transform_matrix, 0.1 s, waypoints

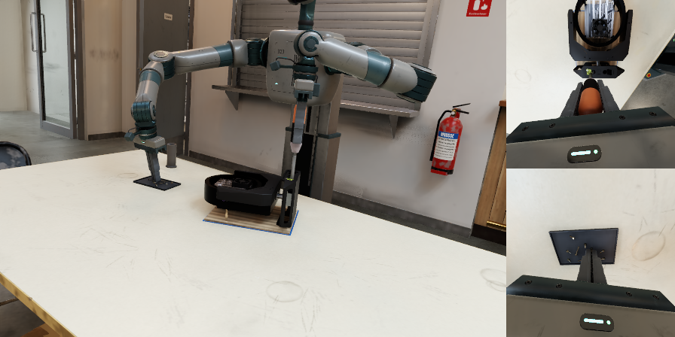R 631 -231 18, -23 2 -97, -4 -100 -1, 2. L 597 334 269, 0 -1 -100, -83 -55 0, 35. Base. Camera 1597 917 475, -78 -57 -26, -60 79 8
right matrix: 0.973 -0.038 -0.226 0.631 -0.035 -0.999 0.017 -0.231 -0.227 -0.009 -0.974 0.018; gripper: 0.002
left matrix: 0.550 -0.835 0.002 0.597 -0.835 -0.550 -0.008 0.334 0.008 0.002 -1.000 0.269; gripper: 0.035
base: 0.000 0.000 0.000

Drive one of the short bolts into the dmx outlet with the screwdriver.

right matrix: 0.973 -0.038 -0.229 0.632 -0.037 -0.999 0.010 -0.231 -0.229 -0.002 -0.973 0.036; gripper: 0.000
left matrix: 0.543 -0.840 0.001 0.597 -0.840 -0.543 -0.017 0.335 0.015 0.009 -1.000 0.276; gripper: 0.024
